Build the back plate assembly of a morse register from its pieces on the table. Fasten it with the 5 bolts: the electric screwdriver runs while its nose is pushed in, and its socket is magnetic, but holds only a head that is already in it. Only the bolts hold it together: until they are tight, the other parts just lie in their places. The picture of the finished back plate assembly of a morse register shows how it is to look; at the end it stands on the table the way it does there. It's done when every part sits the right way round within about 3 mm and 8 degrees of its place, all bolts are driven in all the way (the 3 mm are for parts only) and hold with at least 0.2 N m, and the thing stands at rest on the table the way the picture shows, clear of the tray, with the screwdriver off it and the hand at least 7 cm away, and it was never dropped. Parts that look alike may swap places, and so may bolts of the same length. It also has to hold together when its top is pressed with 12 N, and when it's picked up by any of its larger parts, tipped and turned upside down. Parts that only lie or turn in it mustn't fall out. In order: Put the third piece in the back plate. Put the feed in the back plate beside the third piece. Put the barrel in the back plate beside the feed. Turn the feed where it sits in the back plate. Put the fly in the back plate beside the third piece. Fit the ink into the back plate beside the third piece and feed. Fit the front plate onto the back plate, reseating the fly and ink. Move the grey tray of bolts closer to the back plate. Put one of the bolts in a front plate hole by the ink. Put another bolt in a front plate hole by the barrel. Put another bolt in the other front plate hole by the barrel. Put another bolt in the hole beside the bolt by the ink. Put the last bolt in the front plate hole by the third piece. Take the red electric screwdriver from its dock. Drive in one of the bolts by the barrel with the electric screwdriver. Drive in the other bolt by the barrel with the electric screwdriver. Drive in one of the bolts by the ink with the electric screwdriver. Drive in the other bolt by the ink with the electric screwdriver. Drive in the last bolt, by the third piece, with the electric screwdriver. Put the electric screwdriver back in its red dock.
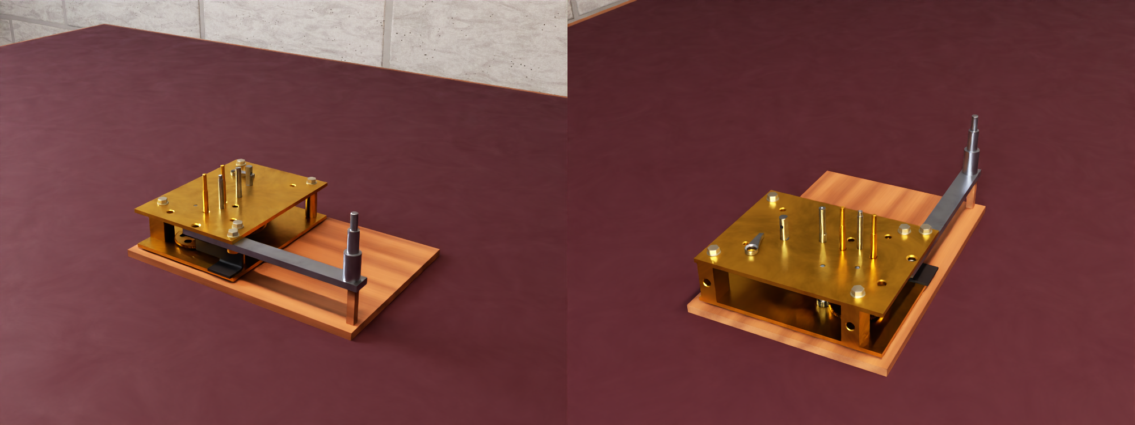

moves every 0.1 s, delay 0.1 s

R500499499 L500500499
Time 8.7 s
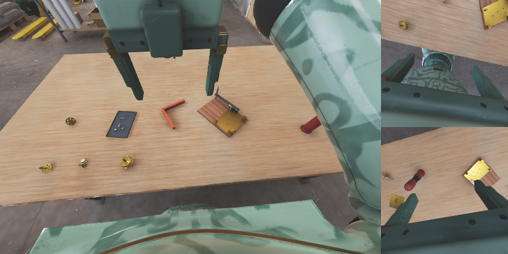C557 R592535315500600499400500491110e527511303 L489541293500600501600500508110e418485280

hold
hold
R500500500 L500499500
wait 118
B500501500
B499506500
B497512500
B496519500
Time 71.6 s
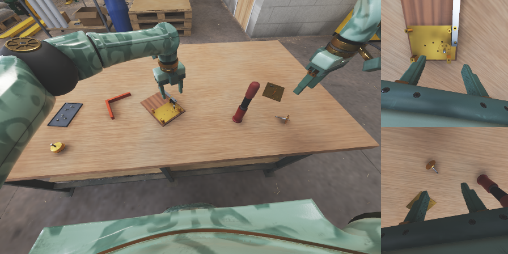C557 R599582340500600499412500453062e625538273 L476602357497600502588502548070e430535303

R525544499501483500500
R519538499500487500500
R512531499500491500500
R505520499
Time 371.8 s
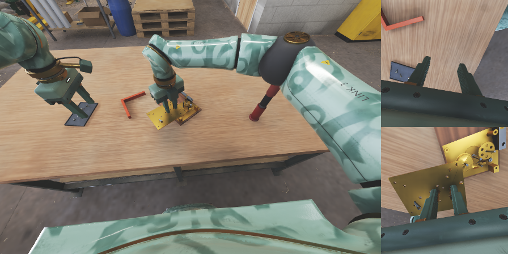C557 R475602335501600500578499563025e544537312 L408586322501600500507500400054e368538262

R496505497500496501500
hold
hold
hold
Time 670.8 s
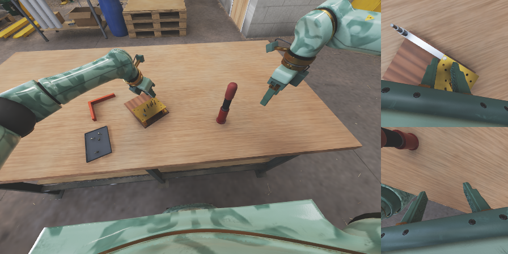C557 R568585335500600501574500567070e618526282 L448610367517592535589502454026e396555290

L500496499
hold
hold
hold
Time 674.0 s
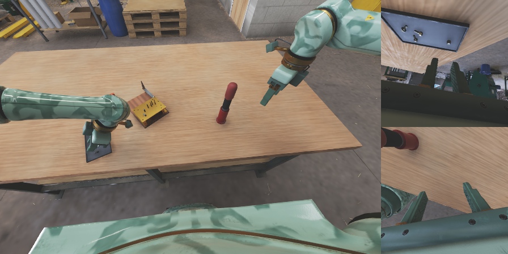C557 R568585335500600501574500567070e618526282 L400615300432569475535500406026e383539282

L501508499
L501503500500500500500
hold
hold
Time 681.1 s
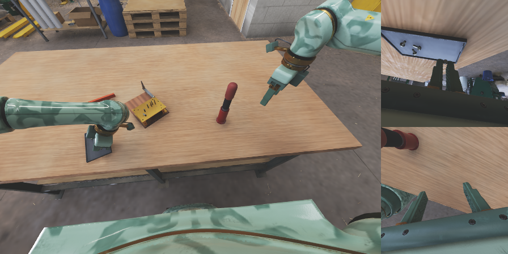C557 R568585335500600501574500567070e618526282 L402619302440577480532500405008e380545279

L528494523508500477500
L529494523509500476500
L529493524509499476500
L530493524509499477500
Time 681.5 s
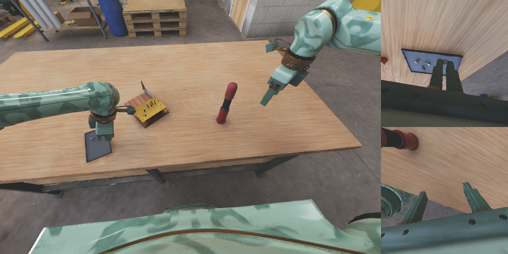C557 R568585335500600501574500567070e618526282 L414616312468594489532500405008e377546275

L530492524509500476500
L530492524509500476500
L529491524509499476500
L529491524509499476500
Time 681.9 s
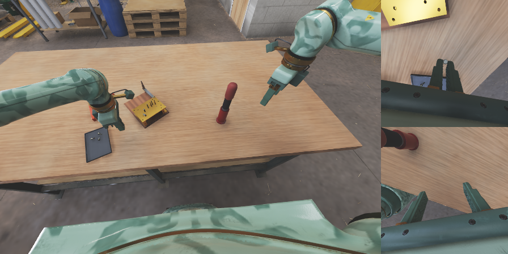C557 R568585335500600501574500567070e618526282 L427613322502600501533500406008e375549272

L528492523508500477500
L523497519507500481500
L518503514505499485500
L511508508503499491500
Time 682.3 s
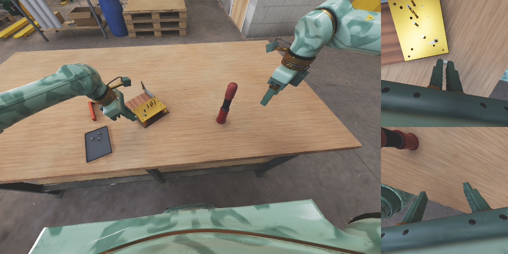C557 R568585335500600501574500567070e618526282 L438610332532594512534500406008e374554270

L506510503502500496500
L502508500501500498500
L501505499
hold
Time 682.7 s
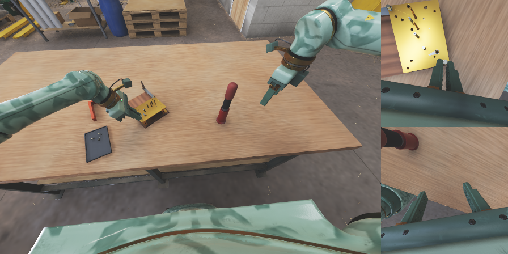C557 R568585335500600501574500567070e618526282 L441613334541590515534500406008e375557269

L500501500
hold
L500500499
hold
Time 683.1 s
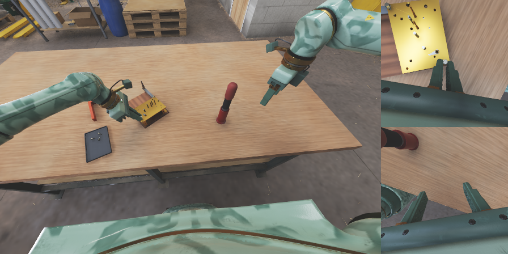C557 R568585335500600501574500567070e618526282 L441614334541590515534500406008e375558269

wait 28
L500501500500500501500
L501504500500500502500
L501504500500500502500
hold
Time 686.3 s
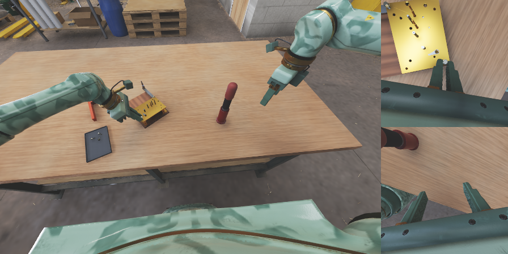C557 R568585335500600501574500567070e618526282 L441615334540591515534500406008e375558269

hold
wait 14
L500501500
L500503500
L500503499
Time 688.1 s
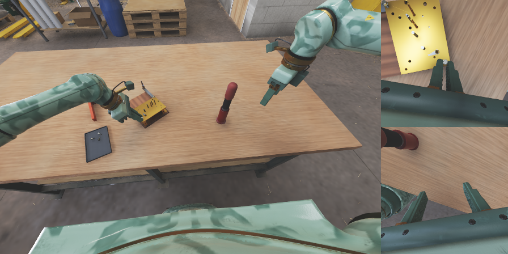C557 R568585335500600501574500567070e618526282 L441616334539591514534500406008e376558270

hold
hold
L500500500
hold
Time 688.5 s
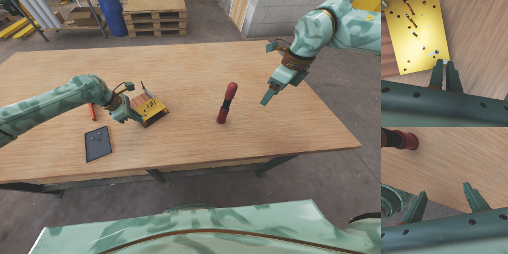C557 R568585335500600501574500567070e618526282 L441617334539591515534500406008e376559269

hold
hold
hold
hold
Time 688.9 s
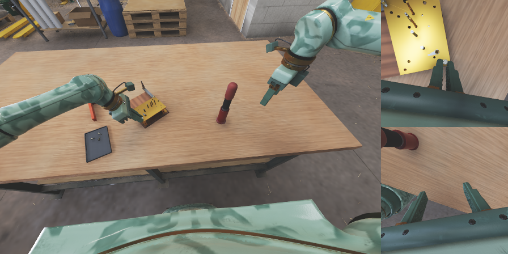C557 R568585335500600501574500567070e618526282 L441617334539591514534500406008e376559270

hold
hold
hold
hold
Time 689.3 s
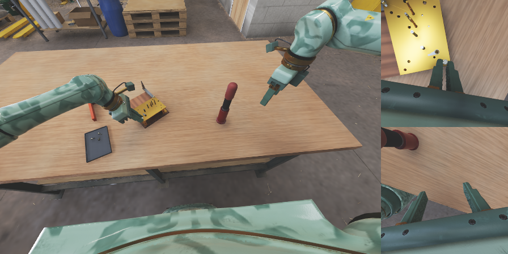C557 R568585335500600501574500567070e618526282 L441617334539591514534500406008e376559270

hold
hold
hold
hold
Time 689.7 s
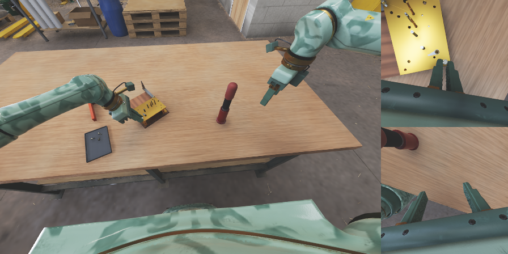C557 R568585335500600501574500567070e618526282 L441617334539591514534500406008e376559270

L500499499500500500515
L500499499500500500506
hold
L500500500
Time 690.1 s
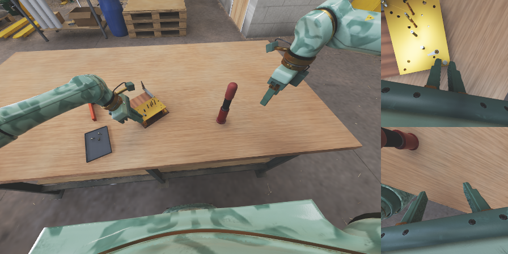C557 R568585335500600501574500567070e618526282 L441617334539591514534500406014e376559270

hold
L500499499
L499497499
L498493499
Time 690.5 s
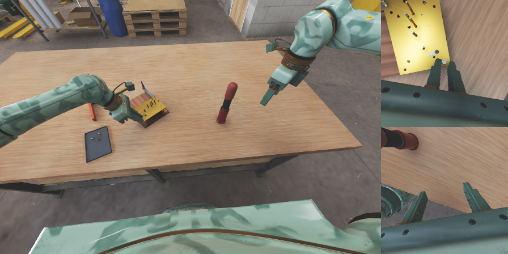C557 R568585335500600501574500567070e618526282 L441616334539591514534500406014e376559270

L498489499500500500512
L498485499
L497483499
L497484499
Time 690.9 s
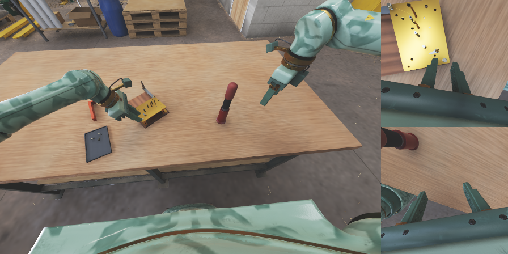C557 R568585335500600501574500567070e618526282 L440612334539591515534500406026e375557269

L498488499
L499493499
hold
hold
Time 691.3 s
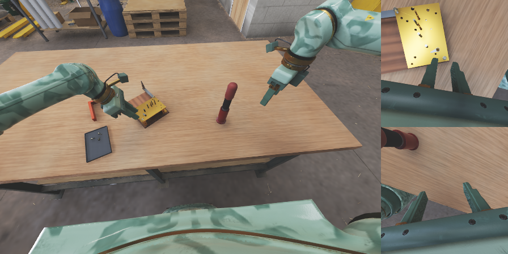C557 R568585335500600501574500567070e618526282 L439607334539591514534500406026e374554269

hold
hold
hold
hold
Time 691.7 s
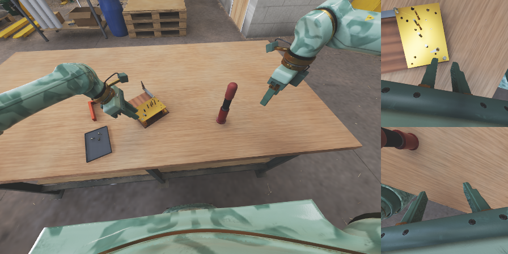C557 R568585335500600501574500567070e618526282 L439607334539591514534500406026e374554269

hold
hold
hold
hold
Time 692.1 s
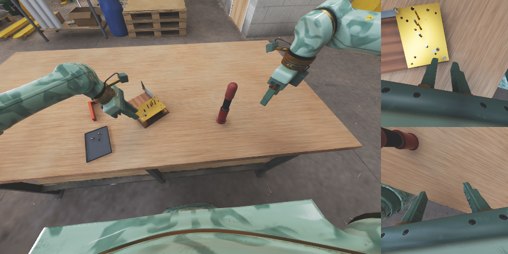C557 R568585335500600501574500567070e618526282 L439608334539591514534500406026e374554269

hold
hold
L497500498498496499500
L493500497494490497500
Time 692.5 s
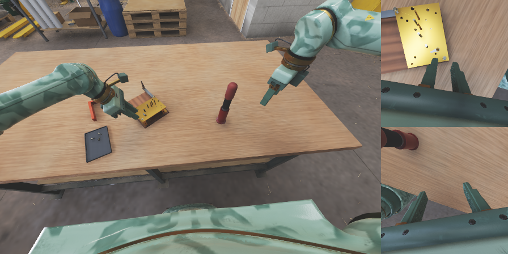C557 R568585335500600501574500567070e618526282 L439608334539591514535500406026e374554269

L487501496489482494500
L482502495485475492500
L478503494481470491500
L475502493478467490500
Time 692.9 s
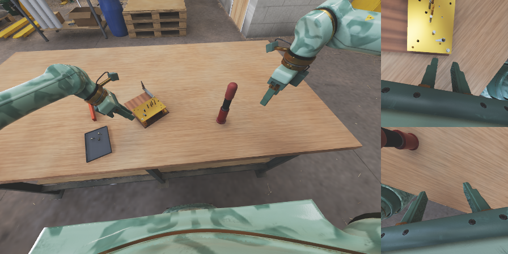C557 R568585335500600501574500567070e618526282 L433608332543589510560480422026e372554266

L474502493476466491500
L474503492475466492500
L474503493475467492500
L474502493474467493500
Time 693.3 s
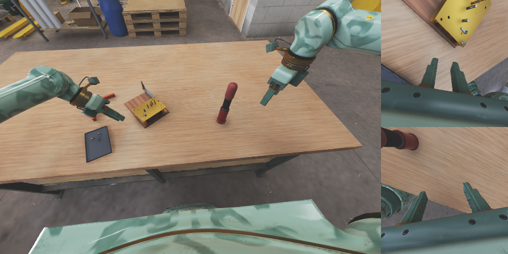C557 R568585335500600501574500567070e618526282 L422610329552586503583451472026e368552261

L474503493472467494500
L474503493471468495500
L474503493471469495500
L474502492471469496500
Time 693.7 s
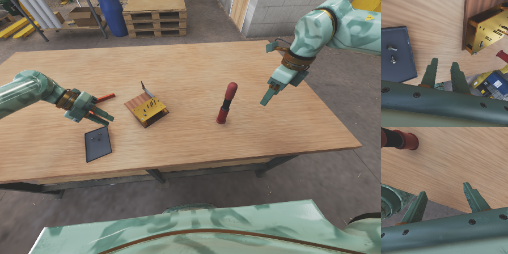C557 R568585335500600501574500567070e618526282 L411611326560580495576445535026e367551259

L474502492470470497500
L473502493469471498500
L475503493469473499500e505506508
L478505494471476499500e507515507
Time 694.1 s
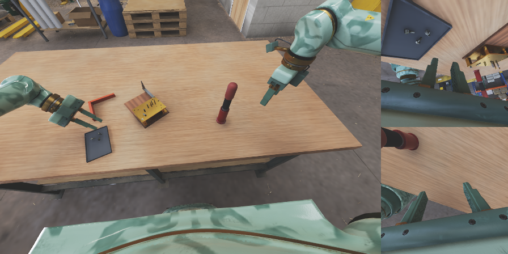C557 R568585335500600501574500567070e618526282 L399612323567574489547470583026e368550260

L482509495477481499500
L487512496484487500500e509519505
L493511498491493500500
L498509498496497500500
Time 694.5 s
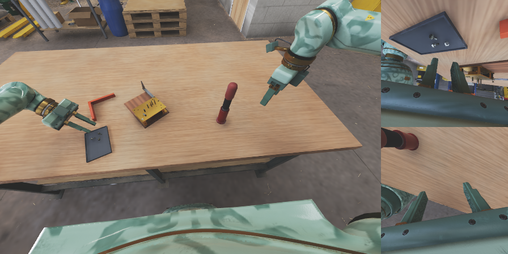C557 R568585335500600501574500567070e618526282 L393616321571569484524498597026e371557263

hold
hold
hold
hold
hold
